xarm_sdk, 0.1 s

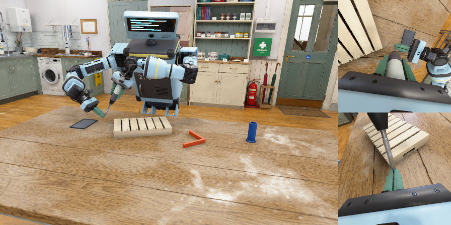R 500 -179 64, -1 79 -61, 100 1 0, 2. L 501 -90 193, 0 -51 -86, 1 -86 51, 35. Base. Camera 1623 489 491, -93 -22 -31, -24 97 2
right.set_servo_cartesian([499.8, -178.7, 63.7, -179.8, -52.1, 90.7])
right.set_gripper_position(14)
left.set_servo_cartesian([501.2, -90.2, 193.3, 149.6, 0.5, 0.4])
left.set_gripper_position(273)
base.move(0.0, 0.0, 0.0)

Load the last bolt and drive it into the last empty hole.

right.set_servo_cartesian([499.7, -178.4, 63.8, -179.9, -52.1, 90.7])
right.set_gripper_position(0)
left.set_servo_cartesian([500.7, -89.4, 195.6, 149.4, 0.6, 0.3])
left.set_gripper_position(196)
base.move(0.1, 0.1, 0.0)
